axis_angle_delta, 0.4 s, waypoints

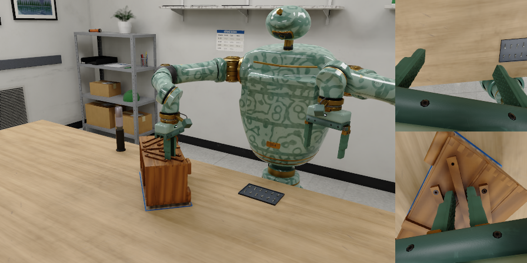R 559 -230 177, 0 0 -100, 100 2 0, 18. L 454 250 273, -1 0 -100, -34 -94 0, 100. Base. Camera 1435 420 626, -81 -50 -32, -53 85 2

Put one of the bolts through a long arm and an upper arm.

right position: 0.0 0.0 2.6; gripper: 4.2
left position: 0.0 0.0 0.0
